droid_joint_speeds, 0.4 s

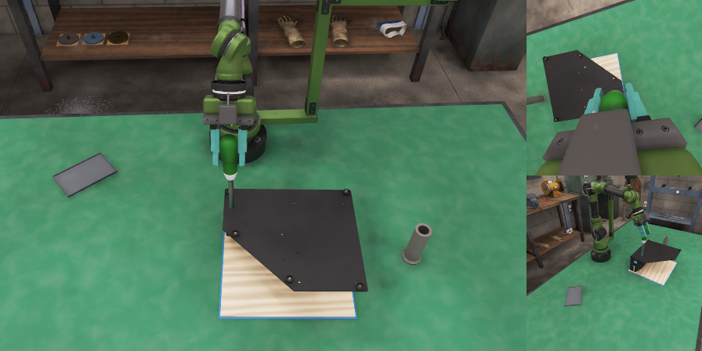R joints -2 -13 -5 111 -19 62 -15, 371 -29 320, 49 -4 -87, -8 -100 0, 40. Camera 1041 -29 1005, -67 7 -74, 8 100 3

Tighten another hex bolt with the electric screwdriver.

[0.16, -0.42, 0.10, 0.37, -0.02, 0.10, -0.04, 0.68]
